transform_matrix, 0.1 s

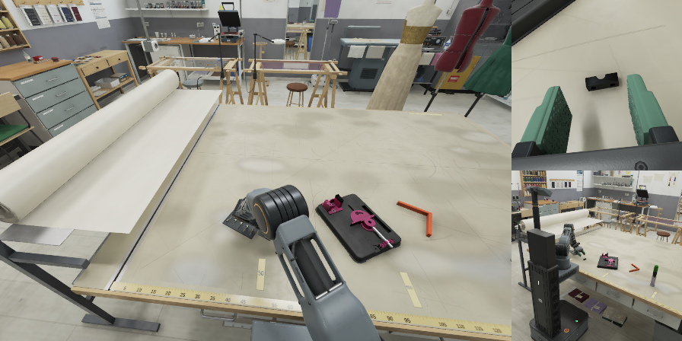R 477 97 814, -14 -89 -44, -99 16 -2, 53. Base. Camera 25 175 1502, 76 7 -64, 9 -100 0
matrix: -0.089 -0.986 -0.138 0.477 -0.431 0.164 -0.888 0.097 0.898 -0.020 -0.439 0.814; gripper: 0.053
base: 0.000 0.000 0.000

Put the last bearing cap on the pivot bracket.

matrix: -0.058 -0.991 -0.123 0.470 -0.406 0.136 -0.904 0.092 0.912 -0.002 -0.410 0.802
